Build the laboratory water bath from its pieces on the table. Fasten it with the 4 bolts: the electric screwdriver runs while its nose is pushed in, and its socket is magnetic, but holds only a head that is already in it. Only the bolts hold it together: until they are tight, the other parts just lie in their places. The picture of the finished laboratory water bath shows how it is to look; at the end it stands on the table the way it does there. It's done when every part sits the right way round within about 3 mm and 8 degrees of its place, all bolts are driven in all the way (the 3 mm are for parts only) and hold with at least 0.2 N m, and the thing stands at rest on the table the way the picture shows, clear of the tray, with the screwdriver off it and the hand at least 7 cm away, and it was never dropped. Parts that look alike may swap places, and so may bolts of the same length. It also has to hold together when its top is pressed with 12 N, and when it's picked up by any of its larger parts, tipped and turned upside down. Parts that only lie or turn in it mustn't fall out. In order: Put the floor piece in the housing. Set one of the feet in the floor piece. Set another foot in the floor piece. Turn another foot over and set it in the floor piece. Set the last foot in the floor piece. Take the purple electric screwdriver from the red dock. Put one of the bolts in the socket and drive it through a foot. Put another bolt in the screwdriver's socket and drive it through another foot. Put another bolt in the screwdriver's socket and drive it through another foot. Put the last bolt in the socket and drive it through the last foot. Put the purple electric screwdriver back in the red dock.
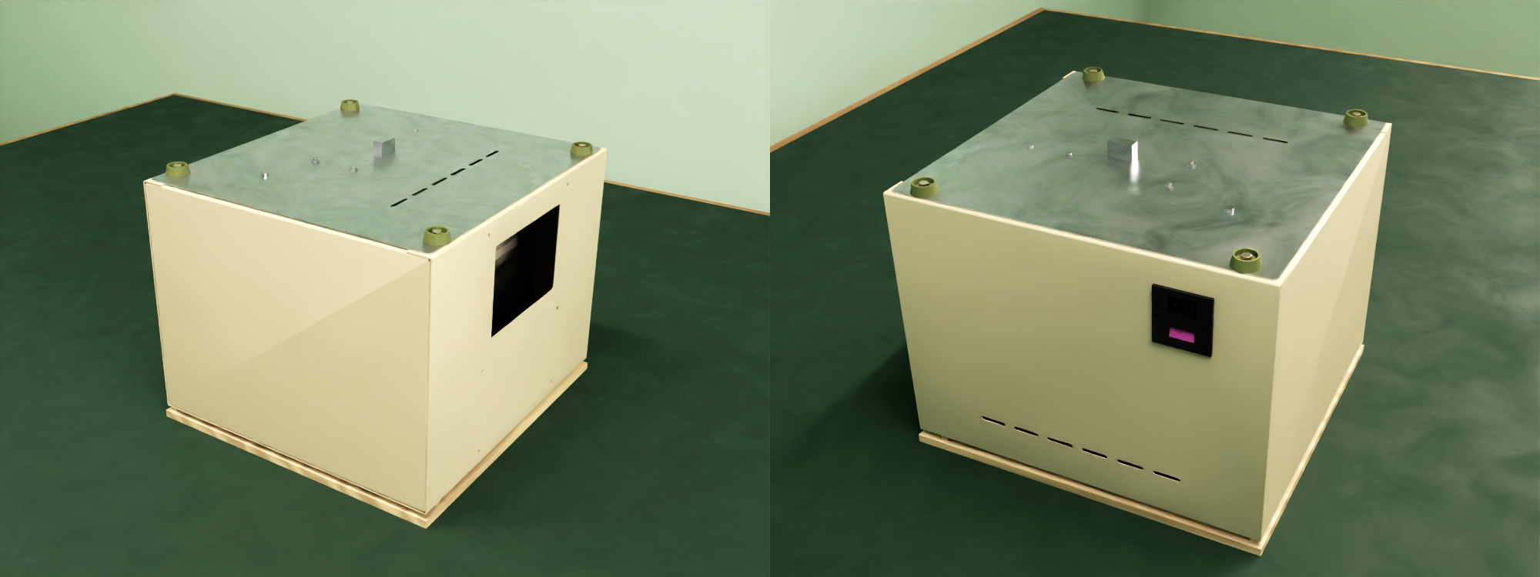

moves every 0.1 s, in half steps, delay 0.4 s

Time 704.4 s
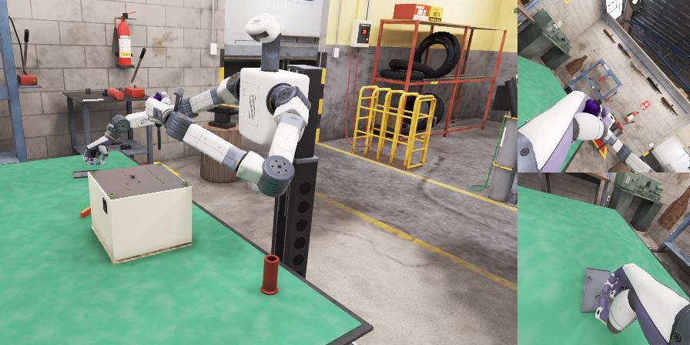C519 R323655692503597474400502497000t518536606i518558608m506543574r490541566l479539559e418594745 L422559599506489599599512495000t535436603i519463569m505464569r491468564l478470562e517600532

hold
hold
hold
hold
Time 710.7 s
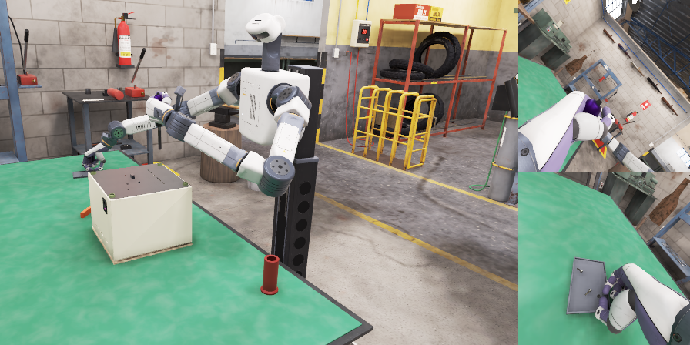C519 R320663695503598481400503502000t518536606i519557607m506543574r490541566l479539559e416597739 L423559599506489599599512495000t535436603i520463569m505464569r491468564l478470562e517600532

R503510501i499503503
Ll499490485
hold
Ri499503502
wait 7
Ri499504501
Rt500503500i500498501 Li500492490l500489484
Rt500504500i501496500
Rt500504500i501495500
Rt500504500i501495499
Rt500503500
Rt500500499i500499499 Li501492490
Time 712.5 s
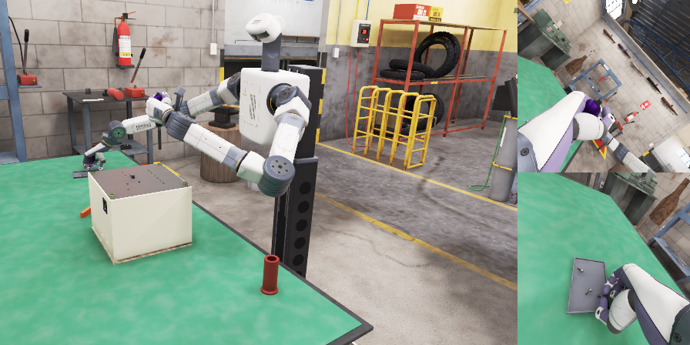C519 R320663695503598481400503502000t518537606i518557608m506543574r490541566l479539559e416597740 L423559599506489599599512495000t535436603i519463569m505464569r491468564l478470562e517600532

Rt500501499i500497499m500500498r500500498l500500498
Rm500500497r500500497
Rm500500497r500500497l500500497
Rm500500497r500500497 Li502492490
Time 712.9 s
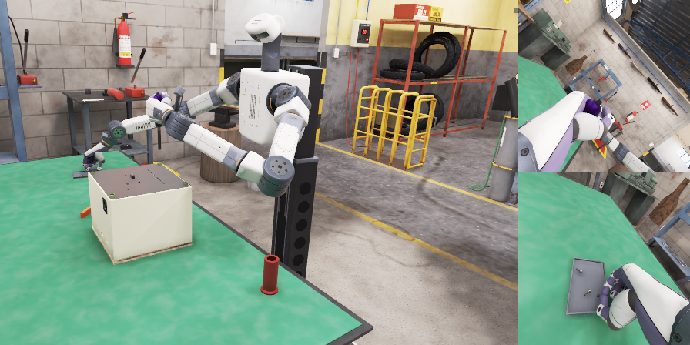C519 R320663695503598481400503502000t518541606i519554608m506543574r490541566l479539559e416597739 L423559599506489599599512495000t535436603i519463569m505464569r491468564l479470562e517600532

Rm500500497r500500497l500500498
Rr500501498
hold
Rm500500499
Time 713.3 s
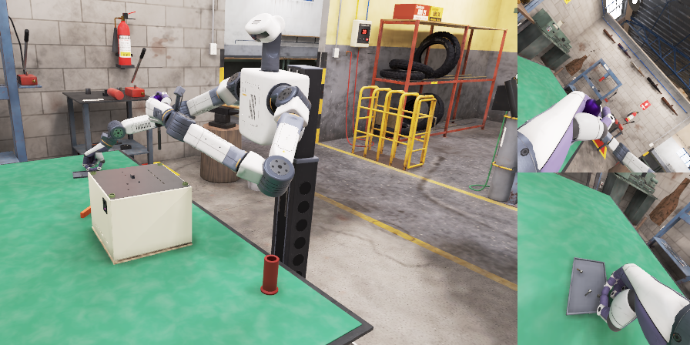C519 R320663695503598481400503502000t517541606i519553608m506544571r490541563l478540557e416597739 L423559599506489599599512495000t535436603i520463569m505464569r491468564l479470562e517600532

hold
R505506502
R505500502
R505492502
R503482503
R503474501e496484512
R501474497 Ll499490484
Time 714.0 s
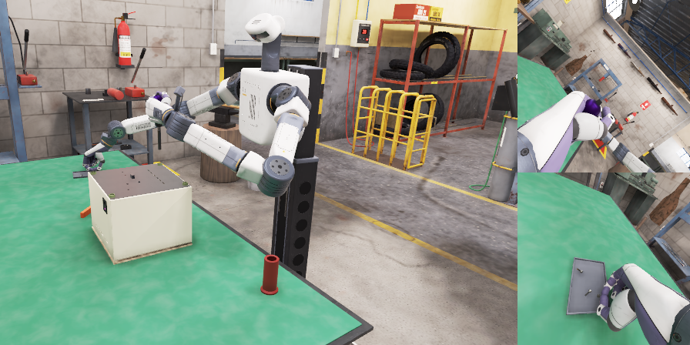C519 R320663695503598481400504502000t517541606i519553608m507544568r490541561l478540555e416597740 L423559599506489599599512495000t535436603i520463569m505464569r491468564l479470562e517600532

R500482500 Li501492489
hold
R500498500
hold
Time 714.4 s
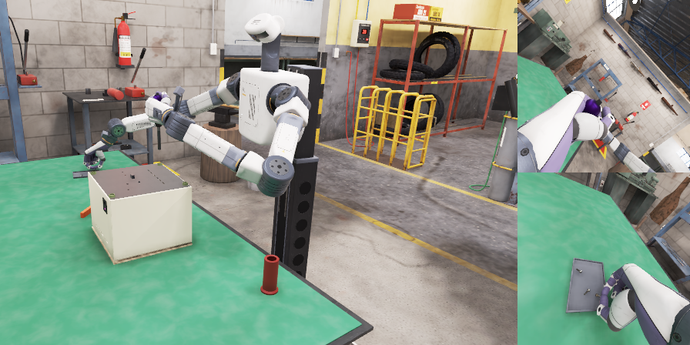C519 R321660696504598481400504502000t517541606i519552608m507544568r490541561l478540555e416595741 L422559599506489599599512495000t535436603i520463569m505464569r491468564l479470562e517600532

hold
hold
Lm501490489
hold
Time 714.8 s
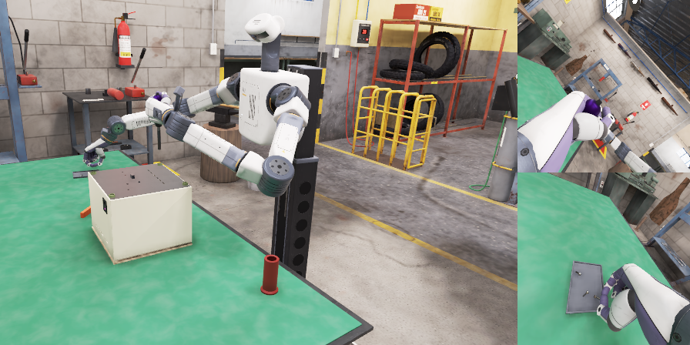C519 R321658695504598481400504502000t517541606i519552608m507544568r490541561l478540555e416594742 L422559599506489599599512495000t535436603i520463569m505464569r491468565l479470562e517600532

hold
Lm500490489
hold
hold
hold
hold
Lm499490489
Li501492490
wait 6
Lm500490489
Lr500489489l500489484
hold
R500498500t500500499i500500499m500500502r500499501l501500501
R500496500t500497500i499504500m500501503r500500502l501499502
R500494500t500496500i499505500m500501504r500501503l501499503 Lr499489488
R500494500m500500502r500500502
Rm500500502r500500502l500500502
Ri500501500
Rm500500502r500499501 Lr498489488
Rr500499501
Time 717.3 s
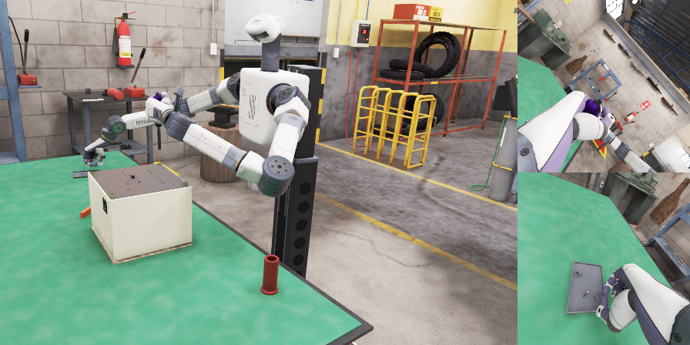C519 R321657695504598481400504502000t517538606i519556608m507544571r490541563l479539557e416594742 L422559599506489599599512495000t535436603i520463569m505464569r491468565l479470562e517600532

hold
R502500499
hold
hold
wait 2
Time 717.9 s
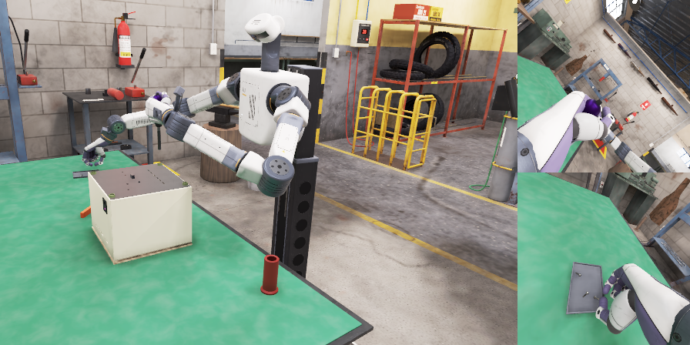C519 R321657695504598481400504502000t517536606i518558608m507544574r490540566l479539559e416594742 L422559599506489599599512495000t535436603i520463569m505464569r491468565l479470562e517600532

hold
Ll499490485
hold
hold
hold
hold
hold
Lr499489487
hold
hold
hold
hold
hold
hold
hold
Ll500490484
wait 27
R500504500
R497510499
R497518499
R498520501
R499520503
R499518503
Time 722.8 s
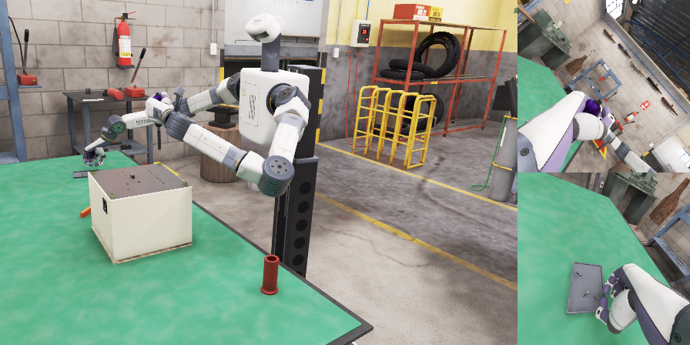C519 R321657695504598481400504502000t517536606i518558608m507544574r490540566l479539559e416594742 L422559599506489599599512495000t535436603i520463569m505464569r491468564l478470562e517600532

R500514500
R499510498
R499510498
R502510499
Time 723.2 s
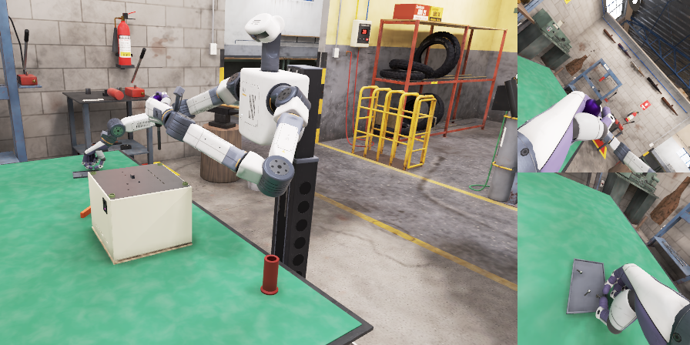C519 R321661695504598481400505502000t517536606i518558608m507544574r490540566l479539559e416595741 L422559599506489599599512495000t535436603i520463569m505464569r491468564l478470562e517600532

R502512499
hold
hold
hold
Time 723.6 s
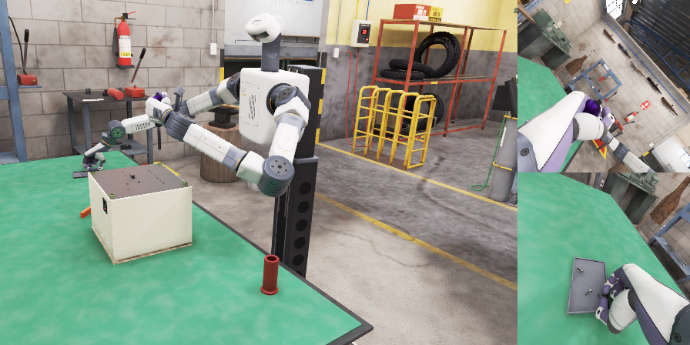C519 R320663695504598481400504502000t517536606i519558607m507544574r490540566l479539559e416596740 L423559599506489599599512495000t535436603i520463569m505464569r491468564l478470562e517600532

Ri499501501
hold
Ri499501502
Ll499490485
Ri499502502 Li502493489m501490489
Lr499489488
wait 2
Lm500490489
Rt500504500i500496500 Li501492489
Lm499490489
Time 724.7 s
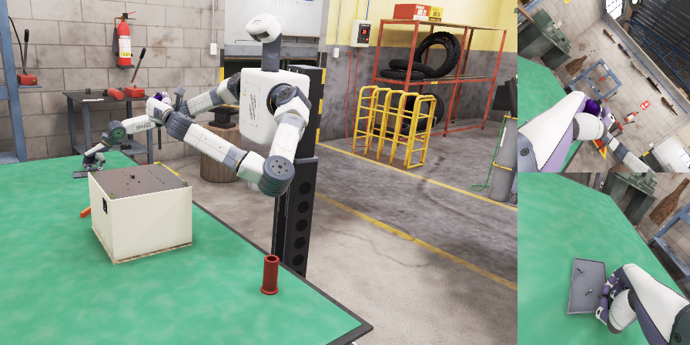C519 R320663695503598481400503502000t517536606i518557608m507544574r490540566l479539559e416597740 L423559599506489599599512495000t536437603i520463569m506464569r491468564l478470562e517600532

Rt500504500i500495500
Rt500503500i501495499 Ll500489484
Rt500503500
Rt500501499i500498499m499499499 Li501492490
Rt501503498i501496498m500500497r500500497l500501498
Rm500500497l501500497
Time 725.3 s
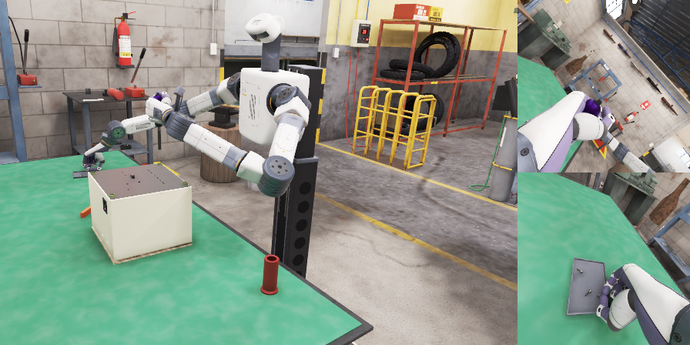C519 R320663695503598481400503502000t517540606i519554608m507544574r490540566l479539559e416596739 L423559599506489599599512495000t536437603i520463569m505464569r491468564l478470562e517600532

Ri501496498m500500497r500500497l501500497
Rm500500497r500500497l501501498
Rm500500497r500500497l500500498
Rm500500497r500500497l500500498
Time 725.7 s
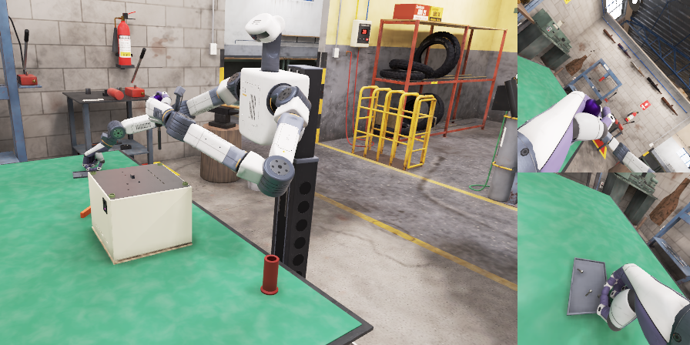C519 R320663695503598481400503502000t518541606i520553607m507544572r490540563l479539557e416597739 L423559599506489599599512495000t536436603i520463569m505464569r491468564l479470562e517600532

Rm500500497r500500497l500500498
Rm500500497l500501498
R503508501m500500497r500501498
R503504501m500501498l500501499
